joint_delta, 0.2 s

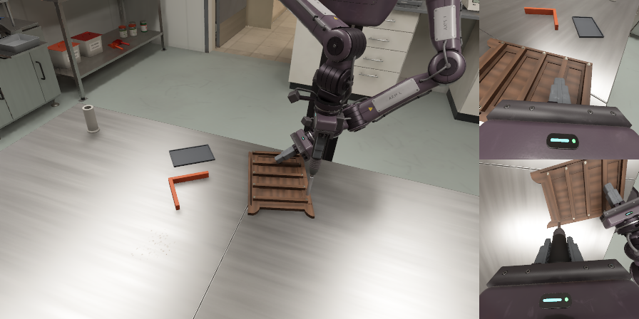R joints 86 -3 -112 57 -69 8 52, 538 17 969, 0 -1 -100, -99 -16 0, 31. L joints 32 21 -101 75 13 -7 -135, 386 -106 795, 40 -72 -56, -87 -49 0, 0. Torso joints 877. Base. Camera 1320 39 1490, -76 -23 -60, -32 95 4

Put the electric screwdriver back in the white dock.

R506504504508496500501469 L501497499495485488504500 B500500500
